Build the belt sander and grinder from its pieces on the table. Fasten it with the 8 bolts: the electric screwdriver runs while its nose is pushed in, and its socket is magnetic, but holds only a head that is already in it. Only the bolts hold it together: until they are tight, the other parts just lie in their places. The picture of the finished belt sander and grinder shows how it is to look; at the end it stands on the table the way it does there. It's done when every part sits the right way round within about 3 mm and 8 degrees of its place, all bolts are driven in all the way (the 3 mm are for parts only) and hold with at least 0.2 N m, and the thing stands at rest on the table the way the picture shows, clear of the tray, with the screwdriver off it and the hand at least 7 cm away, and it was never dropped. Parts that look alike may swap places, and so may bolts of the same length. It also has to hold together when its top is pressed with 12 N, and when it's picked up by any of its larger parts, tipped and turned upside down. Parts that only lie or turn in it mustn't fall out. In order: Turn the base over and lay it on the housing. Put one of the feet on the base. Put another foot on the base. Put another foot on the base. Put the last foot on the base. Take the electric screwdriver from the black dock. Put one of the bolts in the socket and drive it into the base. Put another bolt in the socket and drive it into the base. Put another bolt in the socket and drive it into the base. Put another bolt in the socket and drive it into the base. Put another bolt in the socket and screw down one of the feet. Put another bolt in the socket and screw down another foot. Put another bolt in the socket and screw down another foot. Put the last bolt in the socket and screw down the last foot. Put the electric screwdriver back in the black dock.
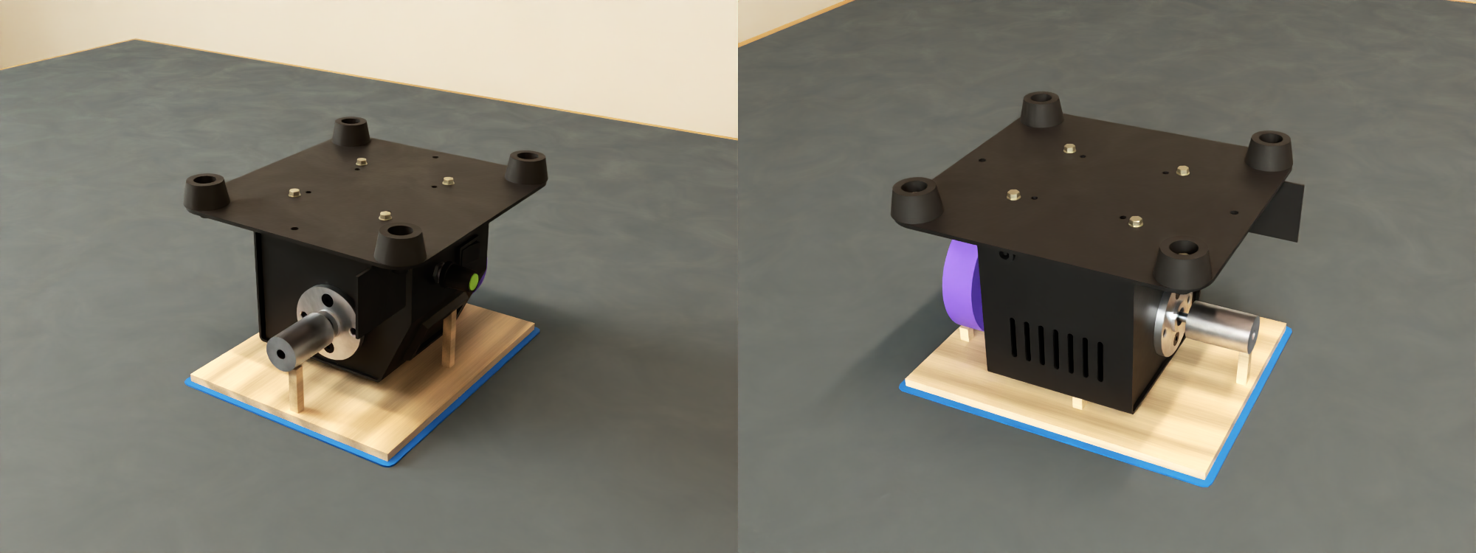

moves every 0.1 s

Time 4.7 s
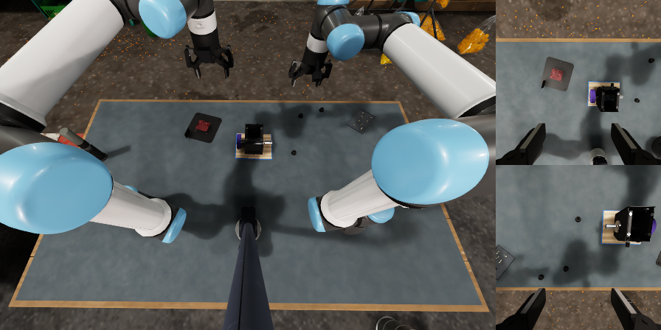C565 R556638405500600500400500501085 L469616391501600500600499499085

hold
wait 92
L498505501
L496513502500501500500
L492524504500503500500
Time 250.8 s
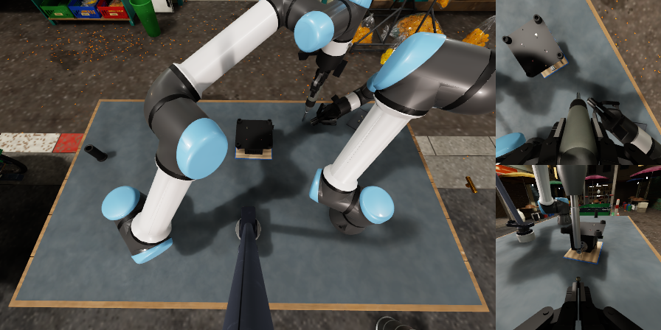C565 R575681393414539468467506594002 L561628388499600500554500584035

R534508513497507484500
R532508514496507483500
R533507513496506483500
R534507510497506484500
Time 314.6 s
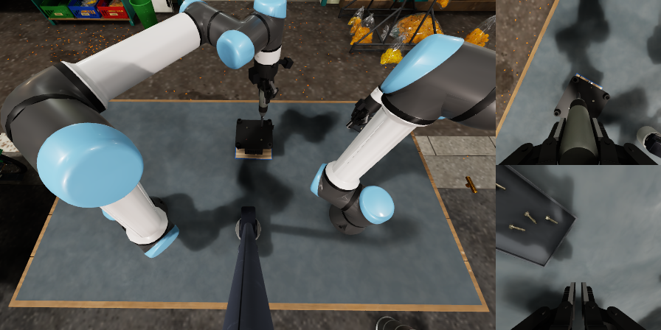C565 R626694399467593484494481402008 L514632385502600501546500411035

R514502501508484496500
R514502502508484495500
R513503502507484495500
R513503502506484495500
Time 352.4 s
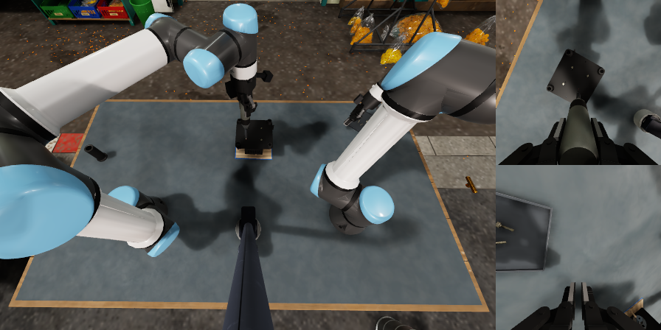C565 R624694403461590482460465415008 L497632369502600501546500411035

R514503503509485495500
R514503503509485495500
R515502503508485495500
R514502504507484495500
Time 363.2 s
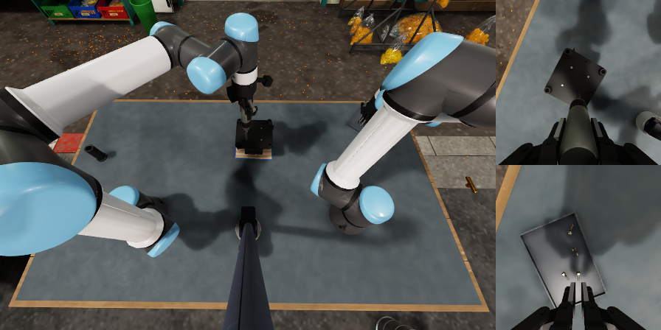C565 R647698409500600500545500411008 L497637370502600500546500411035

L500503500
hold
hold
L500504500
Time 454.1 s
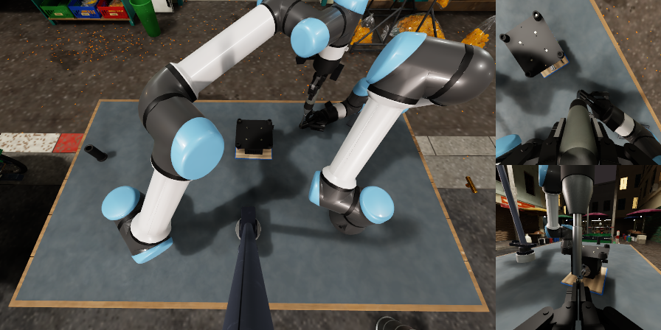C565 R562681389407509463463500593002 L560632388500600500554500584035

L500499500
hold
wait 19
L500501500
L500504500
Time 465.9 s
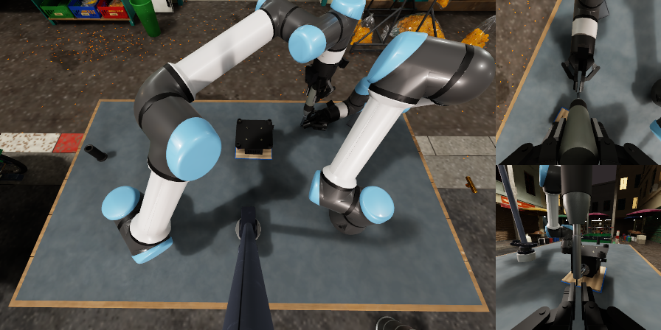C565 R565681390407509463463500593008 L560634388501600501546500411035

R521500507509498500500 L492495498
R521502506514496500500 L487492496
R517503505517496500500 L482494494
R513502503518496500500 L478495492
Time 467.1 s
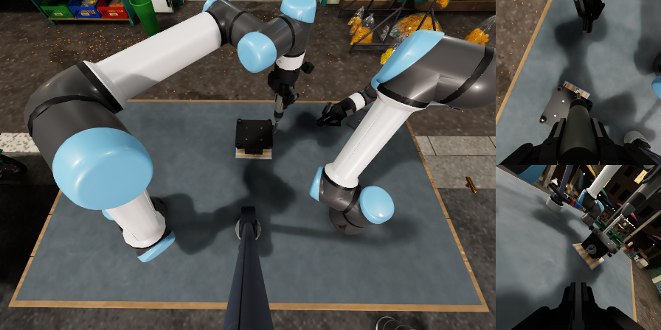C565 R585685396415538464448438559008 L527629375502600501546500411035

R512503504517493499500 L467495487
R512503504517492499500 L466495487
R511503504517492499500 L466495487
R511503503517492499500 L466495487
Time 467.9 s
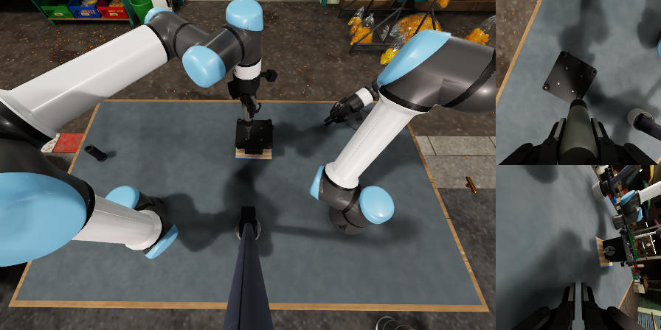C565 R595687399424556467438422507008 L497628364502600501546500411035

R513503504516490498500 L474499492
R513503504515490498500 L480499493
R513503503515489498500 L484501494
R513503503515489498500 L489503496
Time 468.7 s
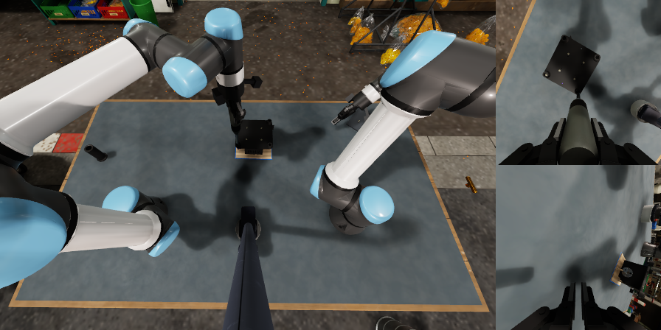C565 R606690401437572472441432456008 L488630361501600501546500411035

R512502504513487498500
R512503504513487497500
R512503503513487497500
R512503503512486497500
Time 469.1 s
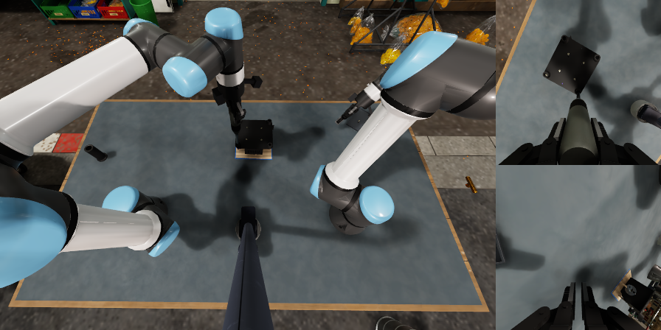C565 R612691403445580476452446431008 L488630361501600501546500411035

R512503504511486497500
R513503504511486497500
R513503503512485497500
R512503503511485497500
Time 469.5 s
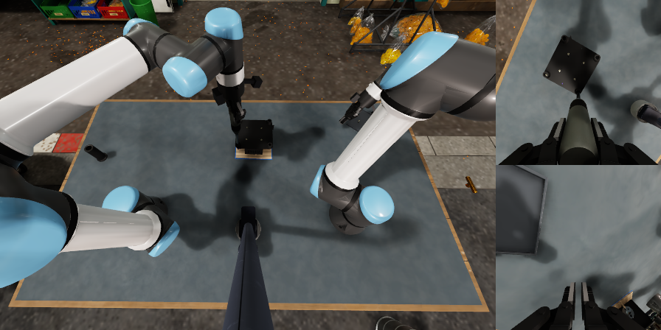C565 R617692405453585478466459415008 L488630361501600501546500411035

R512503504510485497500
R512503504510485496500
R513503504510485496500
R513503504509484496500
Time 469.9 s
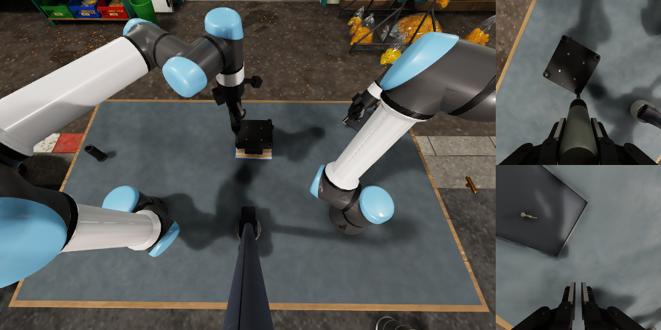C565 R622694406461590482485474405008 L488630361501600501546500411035

R513503504509484496500
R513503504509484496500
R514502504508484495500
R514502503507484495500
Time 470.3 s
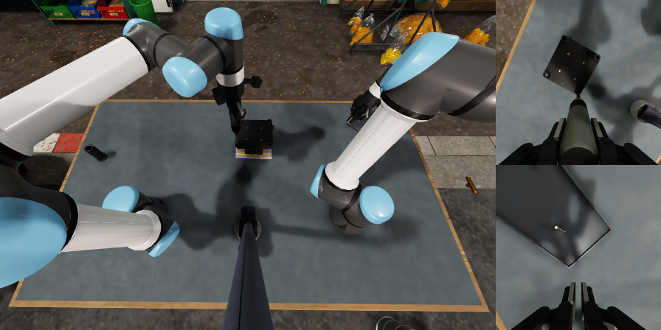C565 R629695408472595486511488401008 L488630361501600501546500411035

R514502503507483495500
R514503503507483496500
R513503503507483495500
R513503504506483495500
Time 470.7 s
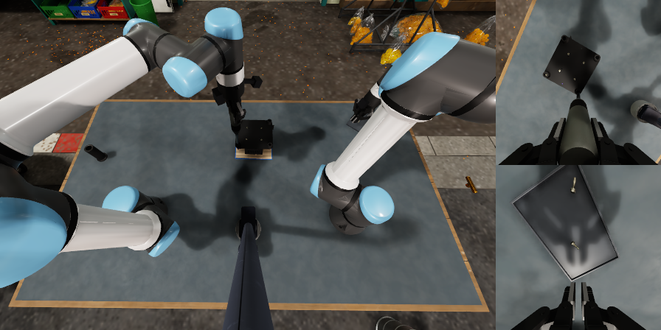C565 R635696409482598490535497407008 L488630361501600501546500411035

R513503504506483494500
R513503504505483494500
R513502504505483494500
R513502504505483495500
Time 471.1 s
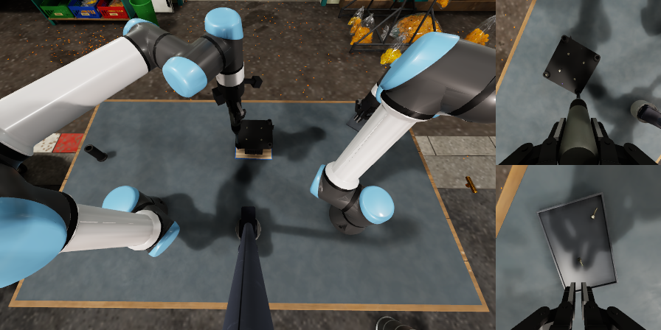C565 R640697411491599493555499417008 L488630361501600501546500411035

R513502503505483495500
R511502503505485495500
R508502503504488495500
R506502502503492497500
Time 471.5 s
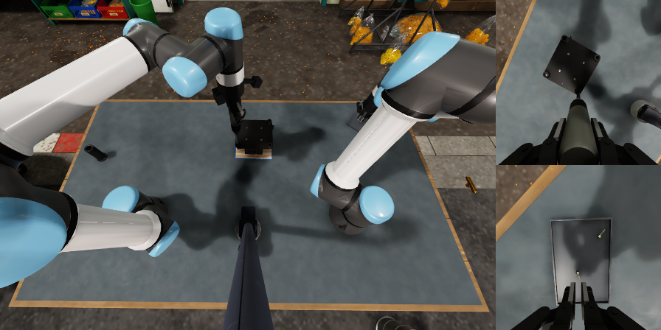C565 R645698413499600499574500432008 L488630361501600501546500411035

R503501501501496498500
hold
R499500500500500500500
hold
R500500500
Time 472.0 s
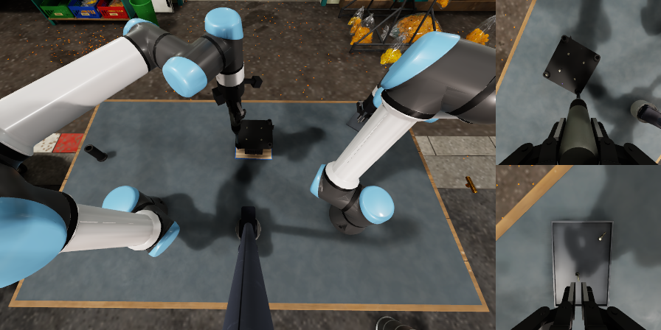C565 R646698413500600500575500434008 L488630361501600501546500411035

hold
hold
hold
hold
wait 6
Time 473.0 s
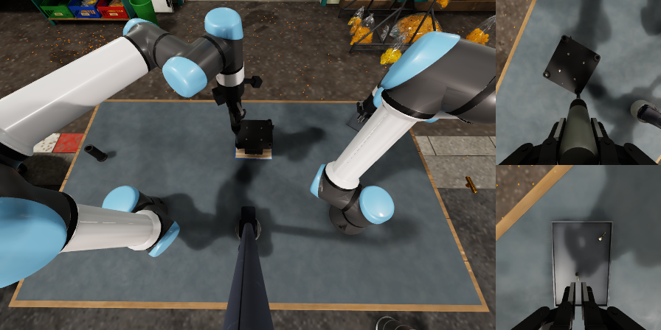C565 R646698413500600500575500434008 L488630361501600501546500411035

hold
hold
hold
hold
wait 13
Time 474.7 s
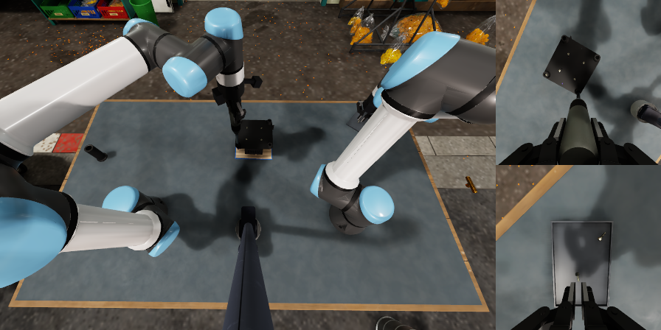C565 R646698413500600500575500434008 L488630361501600501546500411035

hold
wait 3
L501499501
L502499502
hold
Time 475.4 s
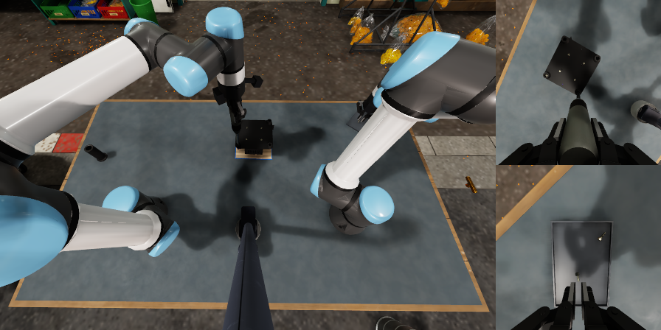C565 R646698413500600500575500434008 L488630361501600501546500411035

L500499501
L500501501
L500502501
L500503501
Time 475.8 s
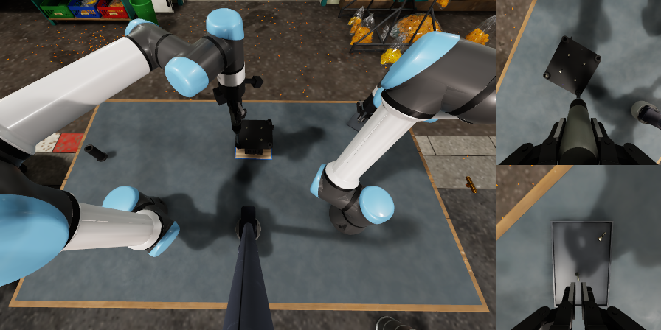C565 R646698413500600500575500434008 L488631361501600501546500411035

L500503500
L500502500
L500501500
L500501500
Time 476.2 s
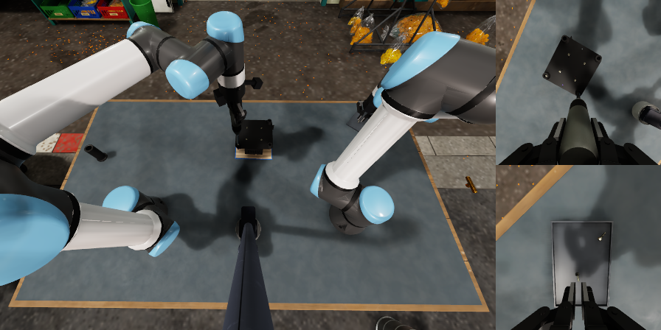C565 R646698413500600500575500434008 L488632362501600501546500411035

L500501500
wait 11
L500498500
L500497500
L501497499
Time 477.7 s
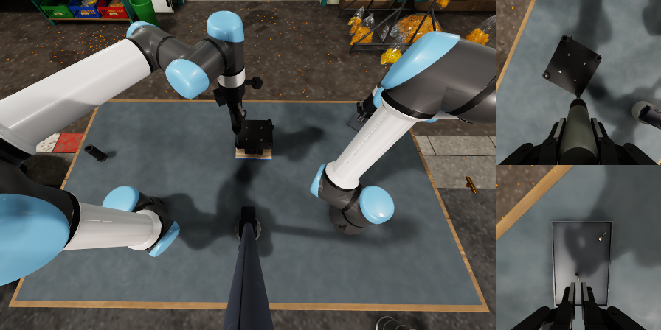C565 R646698413500600500575500434008 L488632362501600501546500411035

L501498499
L500500500
L500502500
L500502500
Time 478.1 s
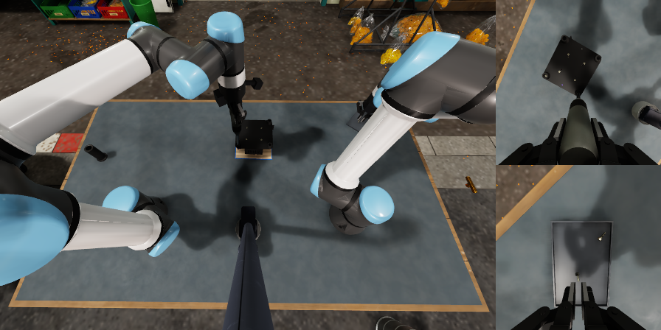C565 R646698413500600500575500434008 L489632361501600501546500411035

L500502500
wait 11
L500500500
L500498499
hold
L500498500
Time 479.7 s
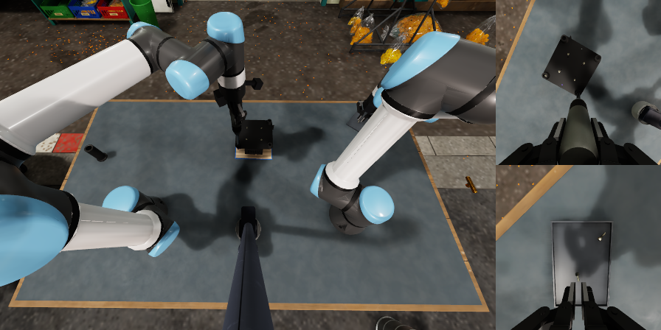C565 R646698413500600500575500434008 L489632361501600501546500411035

L500499501
L500500500
L500501500
L500502500
hold
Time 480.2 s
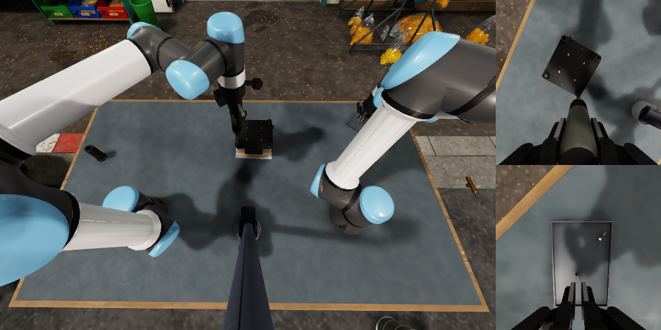C565 R646698413500600500575500434008 L489632361501600501546500411035

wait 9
L500501500
L500499500
L500497500
hold
hold
L500500500
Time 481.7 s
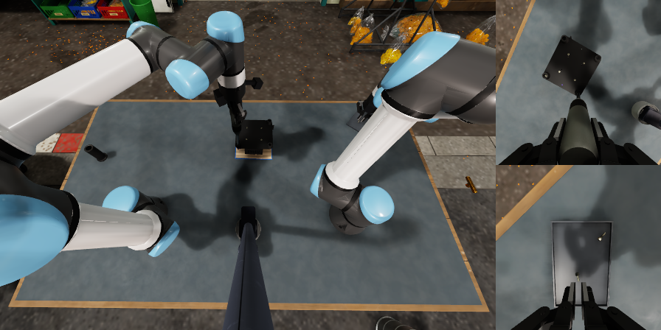C565 R646698413500600500575500434008 L489632361501600501546500411035

L500501500
L500501500
L500502500
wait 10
L500501500
L500499500
L499497500
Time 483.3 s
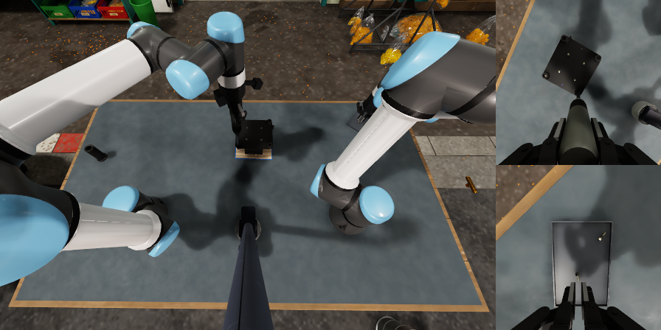C565 R646698413500600500575500434008 L489632361501600501546500411035

hold
L500498501
L500500501
L499502500
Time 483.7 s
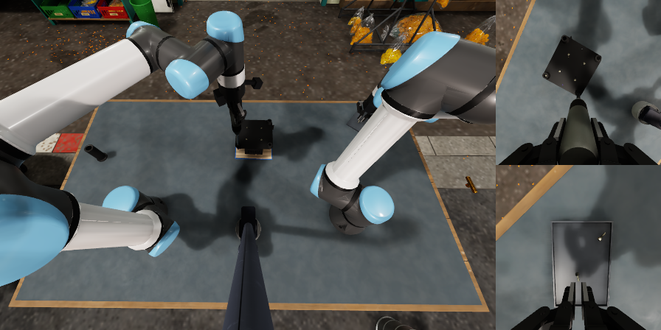C565 R646698413500600500575500434008 L488632361501600501546500411035

hold
L500500500
hold
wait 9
L500500500
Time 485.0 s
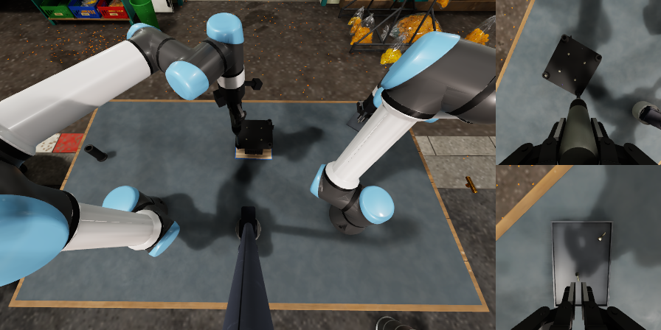C565 R646698413500600500575500434008 L488633361501600501546500411035

hold
L500501500
L500501500
L500502500
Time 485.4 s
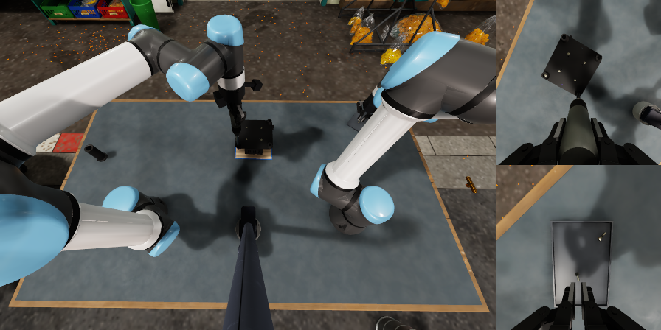C565 R646698413500600500575500434008 L488634361501600501546500411035

L500502500
L500501500
L500501501
hold
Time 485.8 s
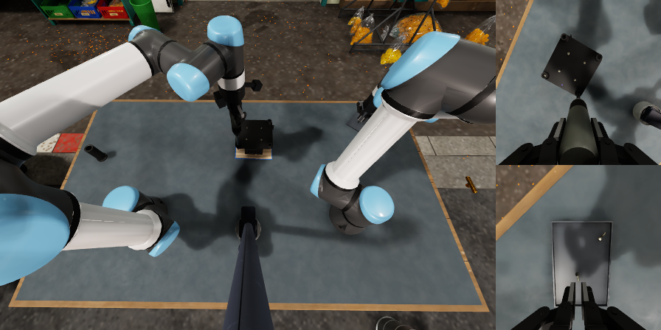C565 R646698413500600500575500434008 L488634362501600501546500411035

L499500501
L499500500
L499500499
L500500498
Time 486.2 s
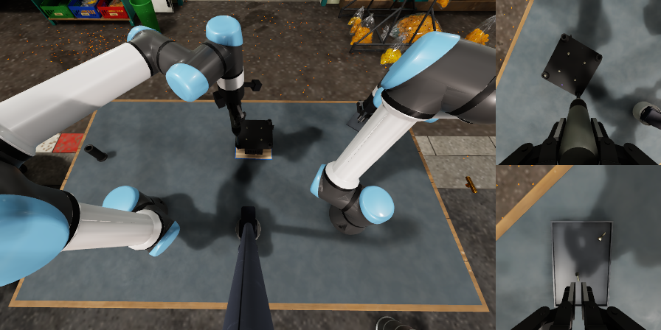C565 R646698413500600500575500434008 L488634362502600501546500411035

L501500498
L502500499
L501499500
L500499501
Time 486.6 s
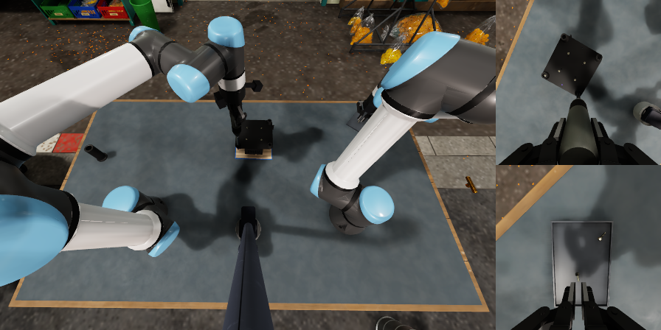C565 R646698413500600500575500434008 L488634361501600501546501411035

hold
hold
hold
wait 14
L500499499
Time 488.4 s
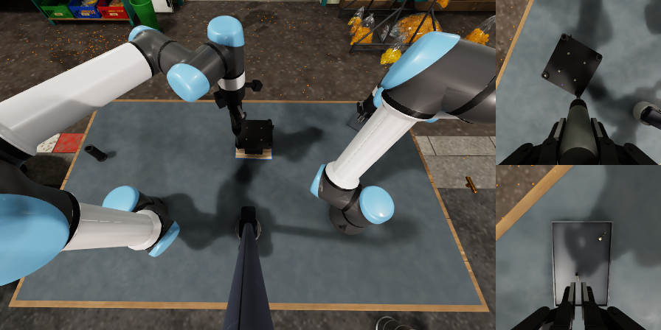C565 R646698413500600500575500434008 L488634361501600501546500411035

L501500499
L501500500
L501500501
L500500501
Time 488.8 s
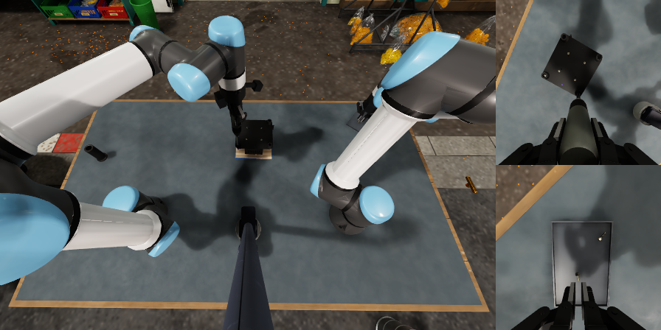C565 R646698413500600500575500434008 L488634361501600501546500411035

hold
L499500501
L499500500500500499500
hold
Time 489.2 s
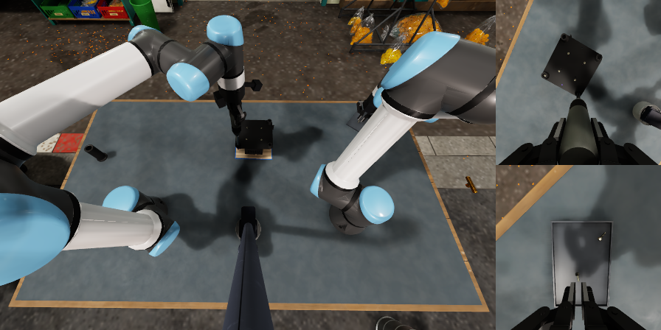C565 R646698413500600500575500434008 L488634362501600501546500411035

hold
L501501500
hold
hold
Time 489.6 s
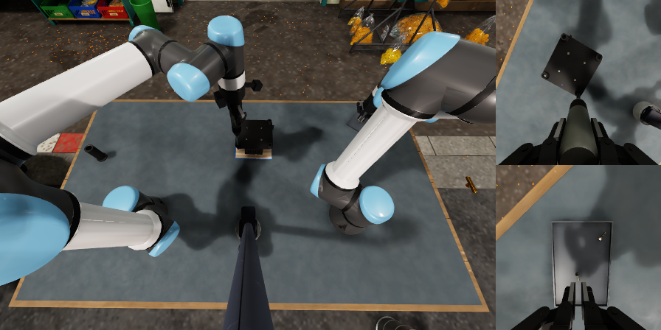C565 R646698413500600500575500434008 L488634361501600501546500411035

hold
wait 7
L500501500
L500502500
hold
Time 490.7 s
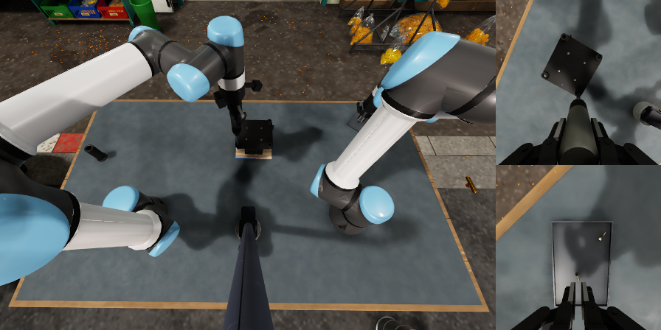C565 R646698413500600500575500434008 L488634361501600501546500411035

L500502500
hold
L500502500
hold
L500503500
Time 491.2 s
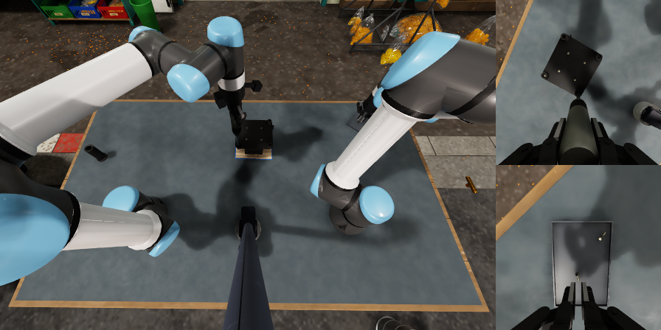C565 R646698413500600500575500434008 L488634361501600501546500411035

hold
hold
hold
hold
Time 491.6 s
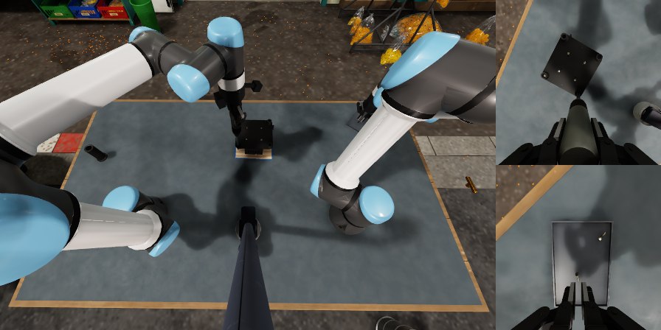C565 R646698413500600500575500434008 L488635361501600501546500411035

hold
hold
L501503500
hold
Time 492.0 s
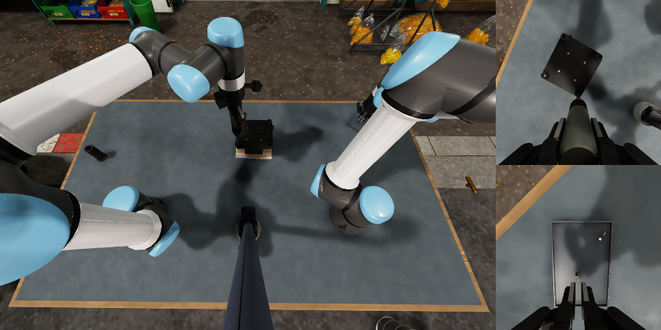C565 R646698413500600500575500434008 L488635361501600501546500411035

hold
L500502500
hold
hold
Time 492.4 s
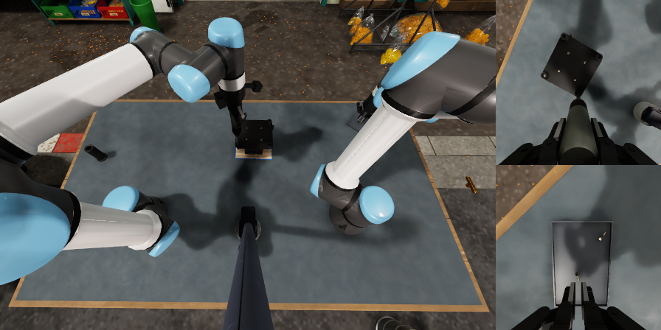C565 R646698413500600500575500434008 L488635361501600501546500411035

L500503500
hold
hold
hold
